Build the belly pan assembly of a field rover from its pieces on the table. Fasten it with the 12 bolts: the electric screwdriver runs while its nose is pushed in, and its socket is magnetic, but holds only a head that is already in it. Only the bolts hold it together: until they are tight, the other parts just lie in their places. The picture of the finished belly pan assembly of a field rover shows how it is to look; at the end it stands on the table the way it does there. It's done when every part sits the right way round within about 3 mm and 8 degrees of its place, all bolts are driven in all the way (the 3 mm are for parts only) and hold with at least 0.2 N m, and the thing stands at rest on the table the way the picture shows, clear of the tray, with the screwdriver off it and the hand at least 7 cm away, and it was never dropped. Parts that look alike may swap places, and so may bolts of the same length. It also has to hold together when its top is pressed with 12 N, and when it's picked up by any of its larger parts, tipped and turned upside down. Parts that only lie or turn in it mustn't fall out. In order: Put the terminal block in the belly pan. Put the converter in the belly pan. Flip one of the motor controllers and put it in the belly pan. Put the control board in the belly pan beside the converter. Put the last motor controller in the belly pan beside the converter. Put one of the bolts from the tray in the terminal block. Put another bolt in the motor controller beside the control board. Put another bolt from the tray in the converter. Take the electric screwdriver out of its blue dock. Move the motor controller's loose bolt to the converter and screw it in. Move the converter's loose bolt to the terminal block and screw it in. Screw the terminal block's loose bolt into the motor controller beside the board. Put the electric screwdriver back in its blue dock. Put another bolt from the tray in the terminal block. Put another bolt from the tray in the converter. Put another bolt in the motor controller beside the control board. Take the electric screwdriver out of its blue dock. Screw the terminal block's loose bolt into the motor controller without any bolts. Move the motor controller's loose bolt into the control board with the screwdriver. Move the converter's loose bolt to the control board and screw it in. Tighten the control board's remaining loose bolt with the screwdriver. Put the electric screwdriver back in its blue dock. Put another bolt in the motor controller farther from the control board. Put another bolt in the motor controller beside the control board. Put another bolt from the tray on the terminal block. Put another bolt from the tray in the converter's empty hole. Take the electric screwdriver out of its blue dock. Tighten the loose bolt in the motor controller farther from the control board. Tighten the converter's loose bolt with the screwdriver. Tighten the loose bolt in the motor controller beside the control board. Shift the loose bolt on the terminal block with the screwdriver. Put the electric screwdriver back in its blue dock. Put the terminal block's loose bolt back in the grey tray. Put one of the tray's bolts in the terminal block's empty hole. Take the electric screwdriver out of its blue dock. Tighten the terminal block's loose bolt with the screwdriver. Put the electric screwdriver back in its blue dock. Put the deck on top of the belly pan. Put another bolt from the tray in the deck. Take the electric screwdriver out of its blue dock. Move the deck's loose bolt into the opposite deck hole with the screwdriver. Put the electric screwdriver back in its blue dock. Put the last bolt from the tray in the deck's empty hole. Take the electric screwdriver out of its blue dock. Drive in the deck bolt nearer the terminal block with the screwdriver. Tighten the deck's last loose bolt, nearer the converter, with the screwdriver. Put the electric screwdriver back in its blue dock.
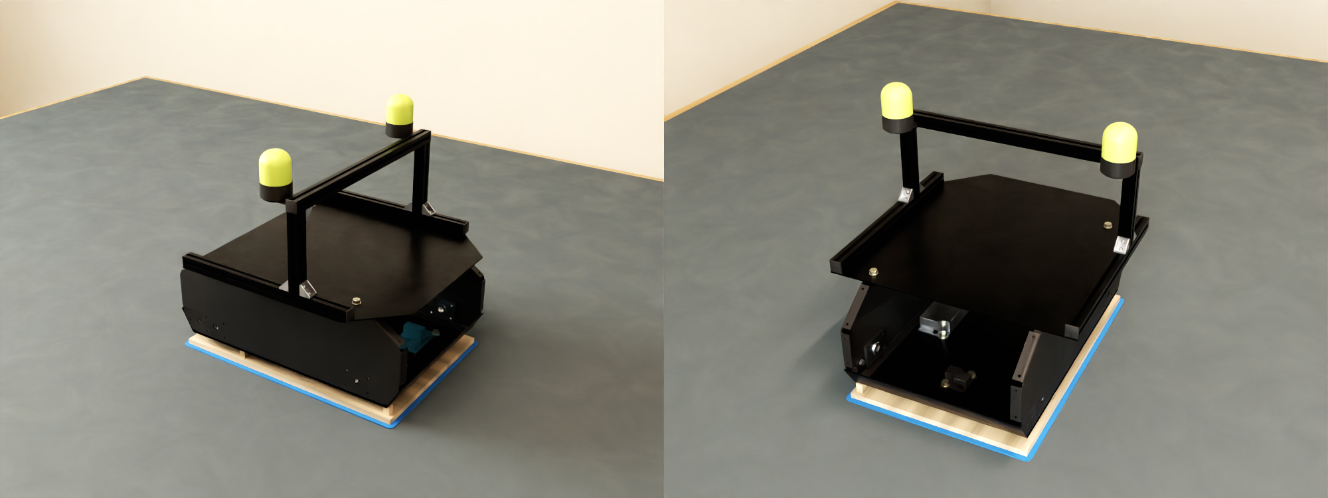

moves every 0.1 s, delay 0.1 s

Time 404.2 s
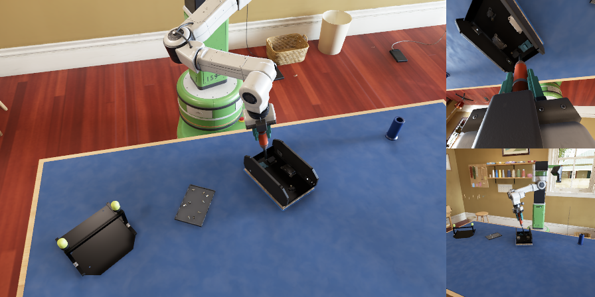C548 R538719460515598512402517490030e468668514

R516492509493500511500
R512495507495500508500
R507497504496500505500
R503499502
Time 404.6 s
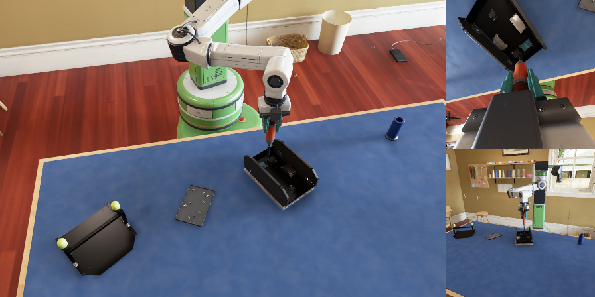C548 R544716463501600502401501490030e471663510

R501500501499500501500
R500499500
hold
hold
hold
